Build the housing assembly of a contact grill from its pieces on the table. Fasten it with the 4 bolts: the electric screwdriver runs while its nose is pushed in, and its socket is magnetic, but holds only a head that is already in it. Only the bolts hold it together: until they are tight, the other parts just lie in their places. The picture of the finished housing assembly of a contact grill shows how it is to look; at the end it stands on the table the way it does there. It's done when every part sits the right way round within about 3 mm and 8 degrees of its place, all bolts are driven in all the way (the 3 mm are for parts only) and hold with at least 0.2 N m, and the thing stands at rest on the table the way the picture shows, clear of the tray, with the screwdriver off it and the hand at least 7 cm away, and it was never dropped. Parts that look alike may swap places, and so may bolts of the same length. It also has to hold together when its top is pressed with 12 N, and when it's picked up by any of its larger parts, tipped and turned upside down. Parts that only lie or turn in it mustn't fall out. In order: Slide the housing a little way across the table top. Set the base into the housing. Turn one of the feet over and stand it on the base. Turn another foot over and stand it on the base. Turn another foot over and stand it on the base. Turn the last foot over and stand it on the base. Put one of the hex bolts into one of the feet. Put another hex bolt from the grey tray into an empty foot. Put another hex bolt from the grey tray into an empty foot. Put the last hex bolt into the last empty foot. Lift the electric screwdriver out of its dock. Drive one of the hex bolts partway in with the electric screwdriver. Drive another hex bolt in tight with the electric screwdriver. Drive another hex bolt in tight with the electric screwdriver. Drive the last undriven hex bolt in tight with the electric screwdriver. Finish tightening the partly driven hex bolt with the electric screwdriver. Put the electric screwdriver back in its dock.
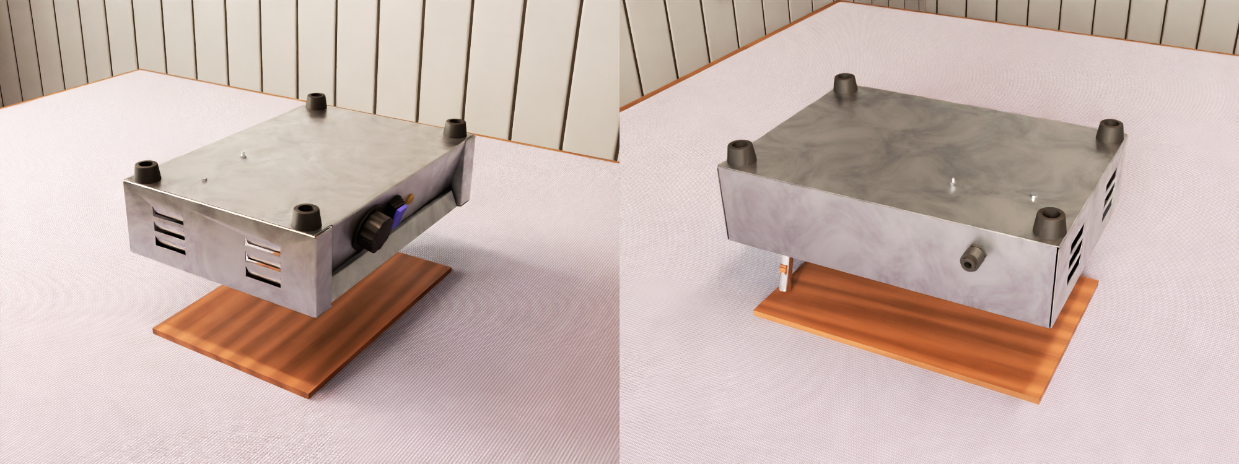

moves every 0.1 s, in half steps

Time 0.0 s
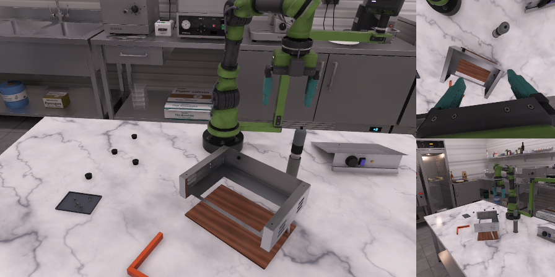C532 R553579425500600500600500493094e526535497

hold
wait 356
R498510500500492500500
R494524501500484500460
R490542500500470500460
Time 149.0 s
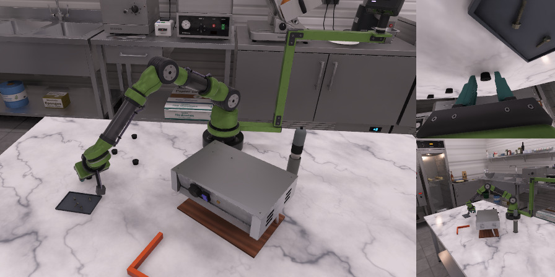C532 R401663454457574551424500435040e470572467

hold
hold
R500500500500500500477
hold
hold
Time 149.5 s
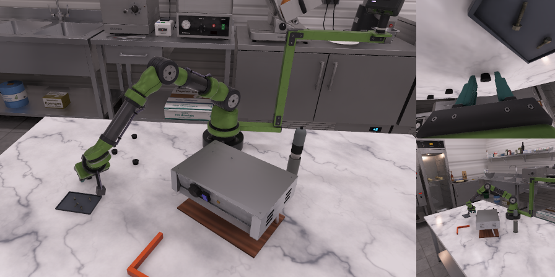C532 R401663454456574551424500435040e470572467

hold
hold
hold
hold
R500500500500500500494
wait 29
R502494500498500500500
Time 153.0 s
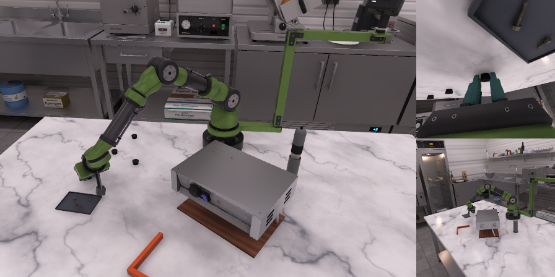C532 R401663454456574551424500435022e470572467

R507476497497500497500
R514456493490500491500
R534442487478500479500
R551436483466498468500
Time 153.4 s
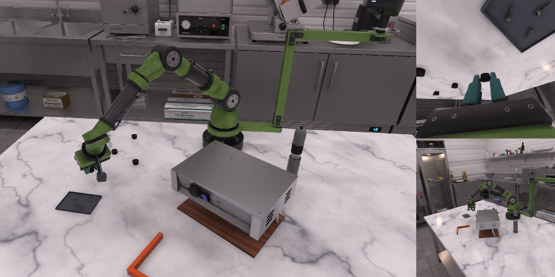C532 R407653452465584541425501434022e472564472

R561438477458498459500e521436569
R567446475453500456500e526448557
R570464471451498454500e522462546
R571484469451498454500e512476536
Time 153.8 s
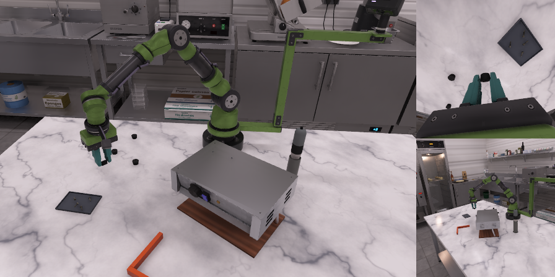C532 R421643446496600507426502433022e478552485

R573504470451498454500e501488529
R573524468449498453500
R573544470449498453500
R570558473454498459500
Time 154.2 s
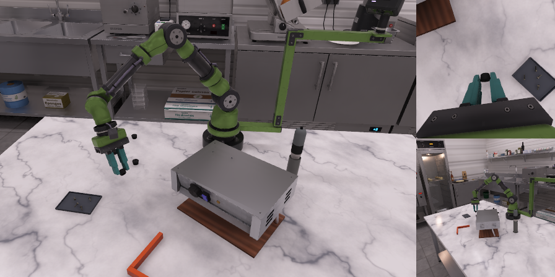C532 R438649439529591471428501431022e475552490

R558564479461500466500
R544564486471500473500e464540479
R527552490483500484500e473534475
R514536493491500494500e486524480
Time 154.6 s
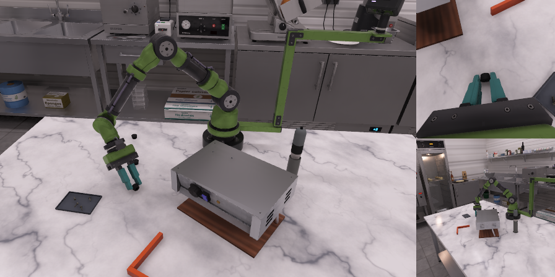C532 R446662436544578455428501431022e468559487

R504518499
hold
hold
R502500500
hold
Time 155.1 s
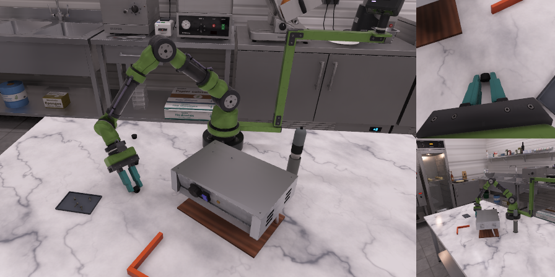C532 R446663436544577454428500431022e468561485

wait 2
R500500500500500500515
R498500500500500500508
hold
R500500500
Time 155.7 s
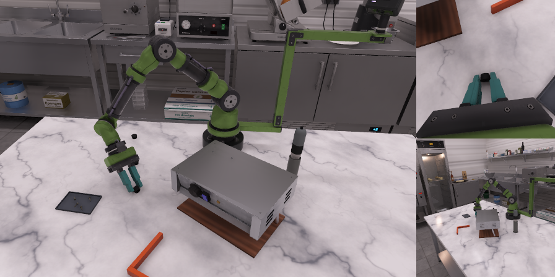C532 R446663436544577454428500431023e468561485

hold
hold
hold
hold
R500500500505498503500
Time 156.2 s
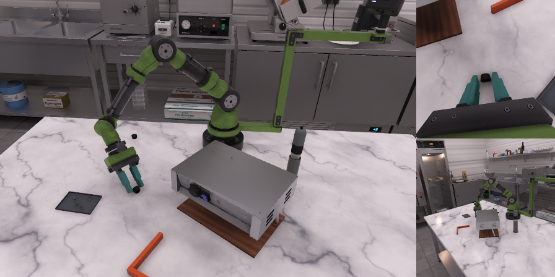C532 R446663436544578455428500431030e468561485

R500500498515498514500e531482472
R503498497525500524500
R503498497534502532500
R503498497538500538500
